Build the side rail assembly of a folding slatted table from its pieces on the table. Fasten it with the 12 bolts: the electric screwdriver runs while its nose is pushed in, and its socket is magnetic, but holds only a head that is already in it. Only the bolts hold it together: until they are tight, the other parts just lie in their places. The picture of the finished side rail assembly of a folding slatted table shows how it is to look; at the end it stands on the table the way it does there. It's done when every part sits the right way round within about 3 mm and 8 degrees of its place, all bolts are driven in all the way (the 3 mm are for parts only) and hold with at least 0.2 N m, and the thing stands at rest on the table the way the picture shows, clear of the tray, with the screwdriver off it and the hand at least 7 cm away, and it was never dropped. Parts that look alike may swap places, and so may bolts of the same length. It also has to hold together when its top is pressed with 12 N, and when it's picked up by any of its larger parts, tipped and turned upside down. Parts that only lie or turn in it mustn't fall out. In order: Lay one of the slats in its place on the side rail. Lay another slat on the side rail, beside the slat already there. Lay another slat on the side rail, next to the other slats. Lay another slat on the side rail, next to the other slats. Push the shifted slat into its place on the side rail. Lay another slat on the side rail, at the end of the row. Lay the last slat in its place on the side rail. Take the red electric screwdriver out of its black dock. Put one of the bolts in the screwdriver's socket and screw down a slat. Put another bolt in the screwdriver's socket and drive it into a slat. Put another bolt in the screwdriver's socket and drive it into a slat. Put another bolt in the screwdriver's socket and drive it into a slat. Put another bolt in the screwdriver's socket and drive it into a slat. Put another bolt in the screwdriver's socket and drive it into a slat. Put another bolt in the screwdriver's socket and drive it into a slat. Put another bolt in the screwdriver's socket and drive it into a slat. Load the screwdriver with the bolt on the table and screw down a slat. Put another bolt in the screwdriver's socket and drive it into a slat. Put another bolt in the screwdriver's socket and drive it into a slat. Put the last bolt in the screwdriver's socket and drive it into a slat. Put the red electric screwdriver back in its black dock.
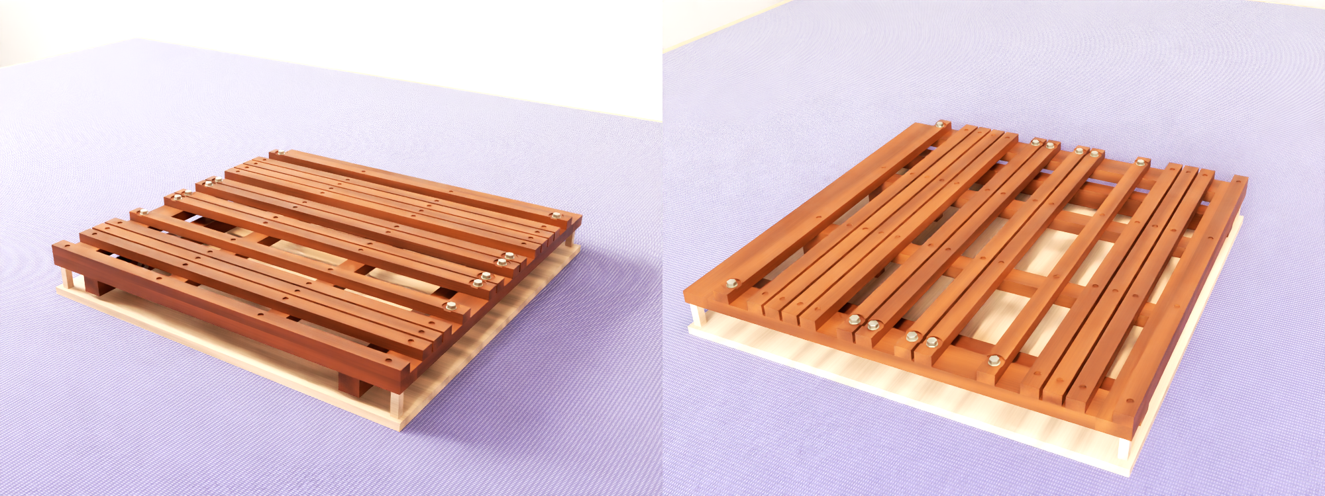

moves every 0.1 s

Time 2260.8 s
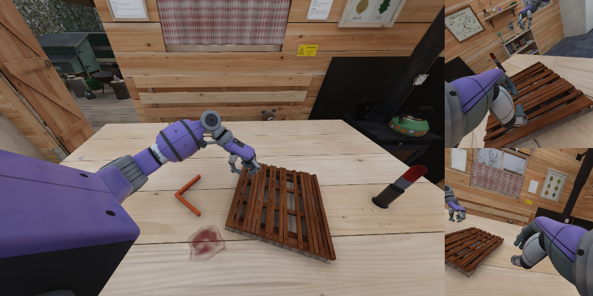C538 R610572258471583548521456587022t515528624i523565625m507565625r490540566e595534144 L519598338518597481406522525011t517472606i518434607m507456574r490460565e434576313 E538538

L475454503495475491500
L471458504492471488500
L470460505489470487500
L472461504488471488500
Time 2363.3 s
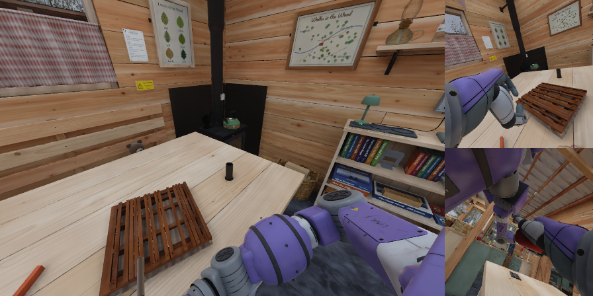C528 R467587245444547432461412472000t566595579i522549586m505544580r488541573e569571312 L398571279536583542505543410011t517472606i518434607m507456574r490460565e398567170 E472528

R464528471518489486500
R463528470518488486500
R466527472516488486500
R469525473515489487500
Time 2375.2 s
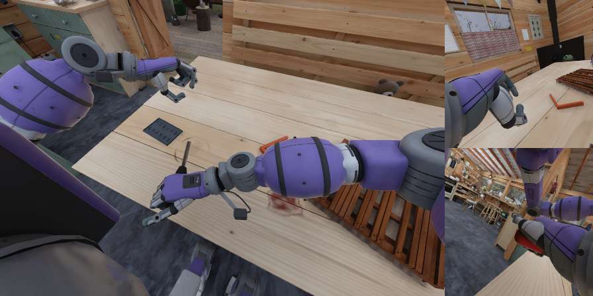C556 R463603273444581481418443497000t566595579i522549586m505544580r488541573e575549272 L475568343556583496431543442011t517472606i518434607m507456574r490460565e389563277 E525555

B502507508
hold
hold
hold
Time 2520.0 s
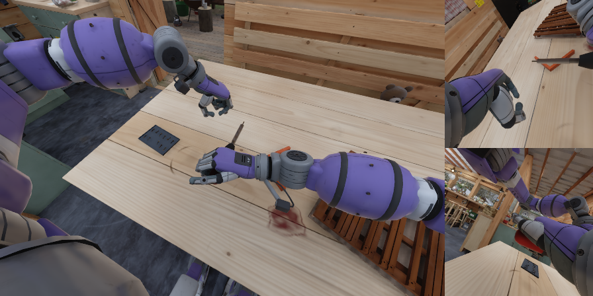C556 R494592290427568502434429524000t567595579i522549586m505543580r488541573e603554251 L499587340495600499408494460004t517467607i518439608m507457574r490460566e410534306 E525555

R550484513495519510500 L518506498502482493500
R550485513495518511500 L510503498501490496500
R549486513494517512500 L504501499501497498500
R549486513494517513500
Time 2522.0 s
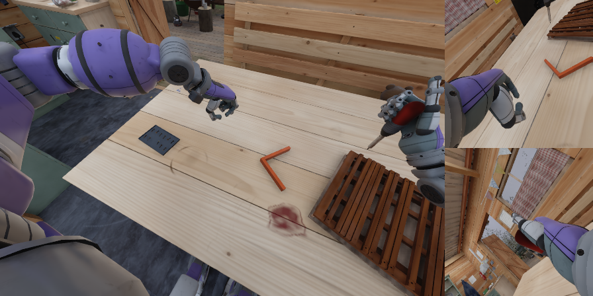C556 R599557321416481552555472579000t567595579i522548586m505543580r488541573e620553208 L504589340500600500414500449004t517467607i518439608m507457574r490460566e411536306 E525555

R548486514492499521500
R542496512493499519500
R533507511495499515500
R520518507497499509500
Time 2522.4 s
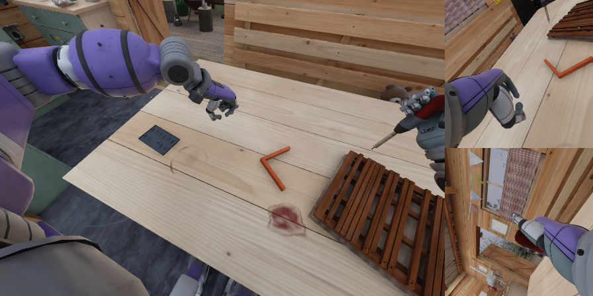C556 R616556326422465552558493582000t567595579i522548586m505543580r488541573e619552215 L504589340500600500414500449004t517467607i518439608m507457574r490460566e411536306 E525555

R508522503
R501521501
R499517500
R499510500
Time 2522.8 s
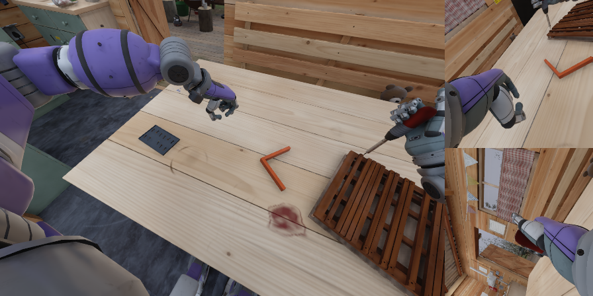C556 R617565326423464552557495582000t567595579i522548586m505543580r488541573e617556218 L504589340500600500414500449004t517467607i518439608m507457574r490460566e411536306 E525555

R499504500499500499500
hold
hold
hold
hold
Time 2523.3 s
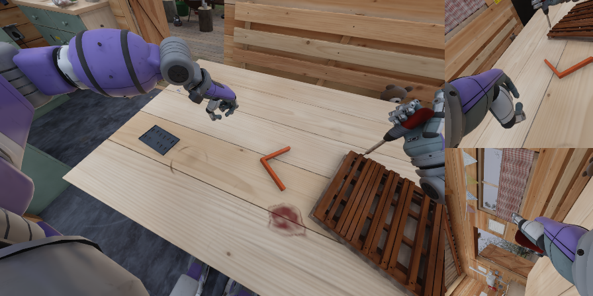C556 R617565326422465552557495582000t567595579i522548586m505543580r488541573e617556219 L504589340500600500414500449004t517467607i518439608m507457574r490460566e411536306 E525555

hold
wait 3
E496499
E476493
R500500500499500500500 E445485
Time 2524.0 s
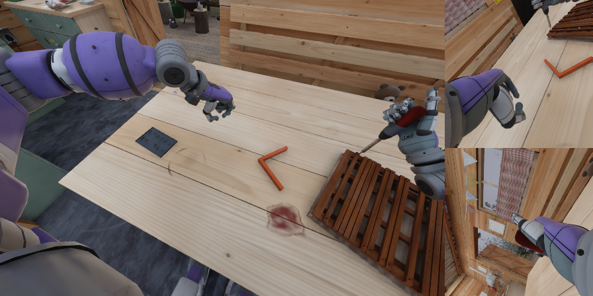C555 R614565329421465551556495583000t567595579i522548586m505543580r488541573e617556221 L501589340500600500415500448004t517467607i518439608m507457574r490460566e409536304 E522554

E409475
E382468
R499499500 E366464
E366464
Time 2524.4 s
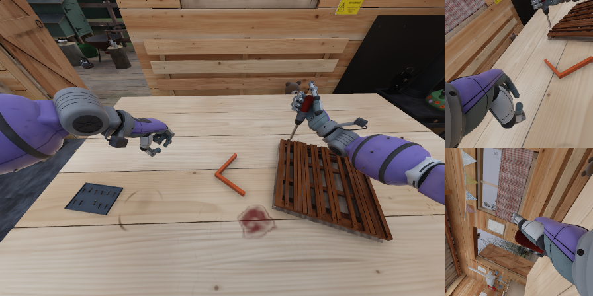C548 R559568368407465514516496599000t567595579i522548586m505543580r488541573e607559271 L452591332500600500444500417004t517467607i518439608m507457574r490460566e382538261 E494547

E382468
E412476
hold
hold
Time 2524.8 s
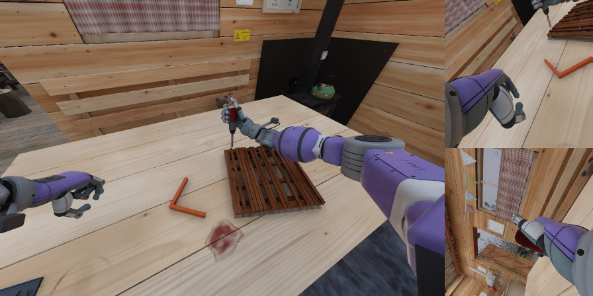C541 R498569377410465474474496596000t567595579i522548586m505543580r488541573e582560309 L416592299500600500484500401004t517467607i518439608m507457574r490460566e382539206 E473541

hold
hold
hold
hold
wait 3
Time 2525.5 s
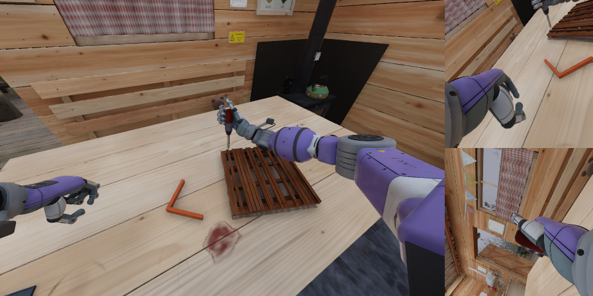C541 R494569377411465471471496596000t567595579i522548586m505543580r488541573e579560311 L414592296500600500487500401004t517467607i518439608m507457574r490460566e383539202 E472541

hold
hold
hold
hold
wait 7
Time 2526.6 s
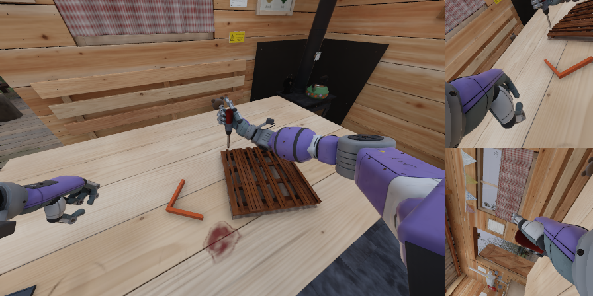C541 R494569377411465471471496596000t567595579i522548586m505543580r488541573e579560311 L414592296500600500487500401004t517467607i518439608m507457574r490460566e383539202 E472541

hold
hold
hold
hold
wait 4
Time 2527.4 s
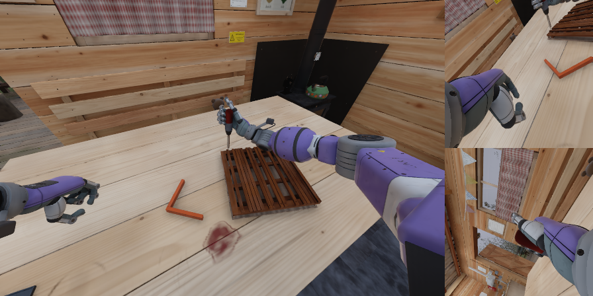C541 R494569377411465471471496596000t567595579i522548586m505543580r488541573e579560311 L414592296500600500487500401004t517467607i518439608m507457574r490460566e383539202 E472541

hold
hold
hold
hold
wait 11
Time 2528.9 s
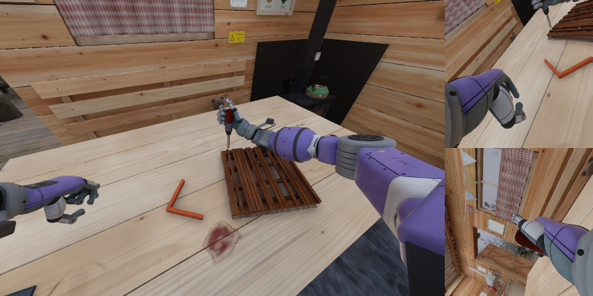C541 R494569377411465471471496596000t567595579i522548586m505543580r488541573e579560311 L414592296500600500487500401004t517467607i518439608m507457574r490460566e383539202 E472541

hold
hold
hold
hold
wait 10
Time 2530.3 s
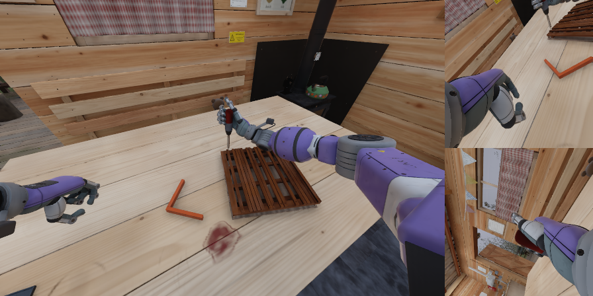C541 R494569377411465471471496596000t567595579i522548586m505543580r488541573e579560311 L414592296500600500487500401004t517467607i518439608m507457574r490460566e383539202 E472541

hold
hold
hold
hold
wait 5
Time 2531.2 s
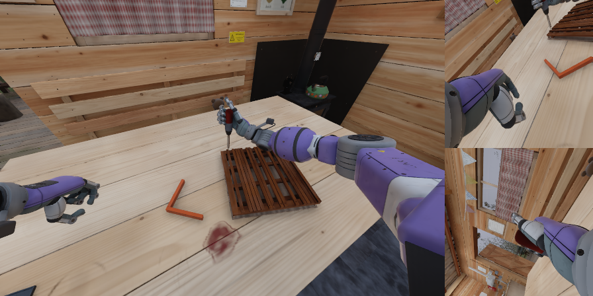C541 R494569377411465471471496596000t567595579i522548586m505543580r488541573e579560311 L414592296500600500487500401004t517467607i518439608m507457574r490460566e383539202 E472541

hold
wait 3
Rr500500495
hold
hold
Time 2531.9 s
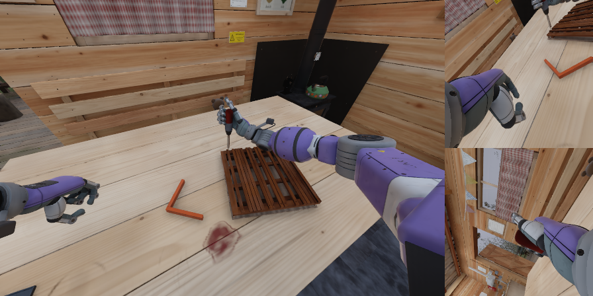C541 R494569377411465471471496596000t567595579i522548586m505543580r488540573e579560311 L414592296500600500487500401004t517467607i518439608m507457574r490460566e383539202 E472541

Rm500500493
hold
hold
Rr500500494
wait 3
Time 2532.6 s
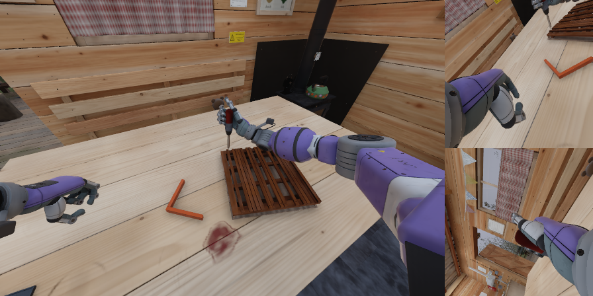C541 R494569377411465471471496596000t567595579i522548586m505543579r488540573e579560311 L414592296500600500487500401004t517467607i518439608m507457574r490460566e383539202 E472541

hold
hold
hold
hold
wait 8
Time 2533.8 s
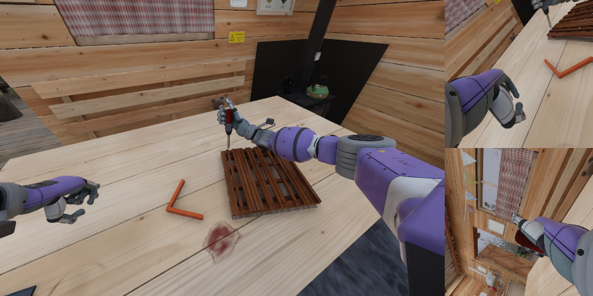C541 R494569377411465471471496596000t567595579i522548586m505543579r488540573e579560311 L414592296500600500487500401004t517467607i518439608m507457574r490460566e383539202 E472541

hold
hold
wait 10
Ri500498494
hold
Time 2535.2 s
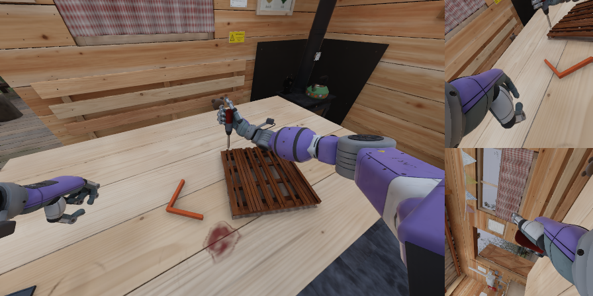C541 R494569377411465471471496596000t567595579i522548586m505543579r488540573e579560311 L414592296500600500487500401004t517467607i518439608m507457574r490460566e383539202 E472541

hold
hold
hold
hold
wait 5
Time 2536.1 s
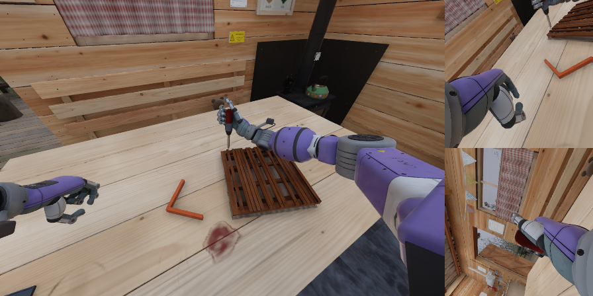C541 R494569377411465471471496596000t567595579i522548586m505543579r488540573e579560311 L414592296500600500487500401004t517467607i518439608m507457574r490460566e383539202 E472541

hold
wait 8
R499501500
R498503500
R497503500
